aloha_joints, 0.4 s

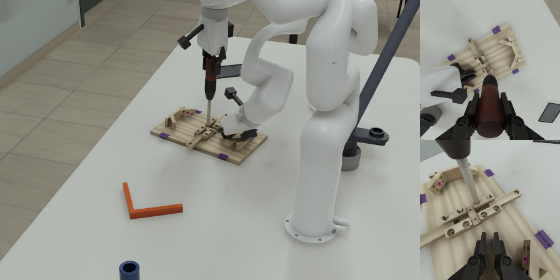R joints 63 25 6 122 -48 65 149, 335 -3 42, 49 -51 -71, -73 -69 -1, 11. L joints 13 7 35 110 -4 63 94, 406 -41 232, 2 -2 -100, 69 -72 3, 34. Camera 65 1464 896, 19 -84 -51, -97 -24 4
[0.234, 0.122, 0.613, 1.917, -0.077, 1.094, 1.639, 0.38, 1.094, 0.444, 0.101, 2.133, -0.832, 1.134, 2.599, 0.13]

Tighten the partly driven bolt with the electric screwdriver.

[0.237, 0.128, 0.613, 1.897, -0.078, 1.126, 1.640, 0.00, 1.092, 0.452, 0.100, 2.141, -0.837, 1.120, 2.608, 0.13]
